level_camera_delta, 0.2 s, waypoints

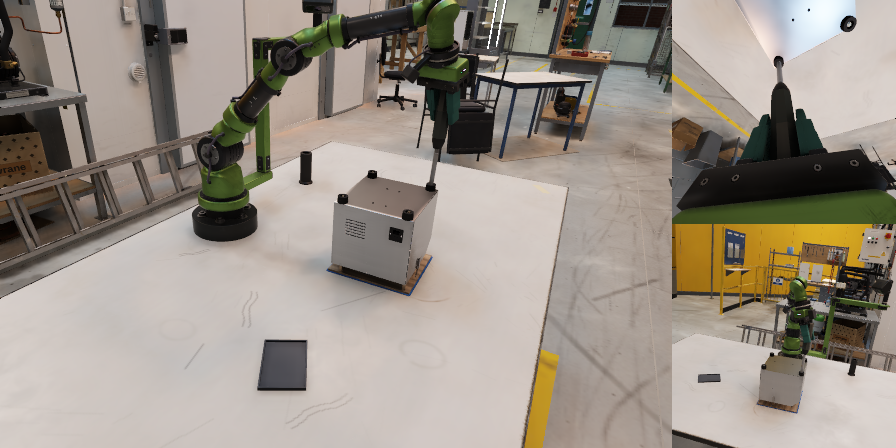R 245 210 976, 24 93 26, -73 0 68, 33. Camera 563, 2 45 90, 100 -5 0

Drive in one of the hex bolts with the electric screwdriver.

R500504499500500500467
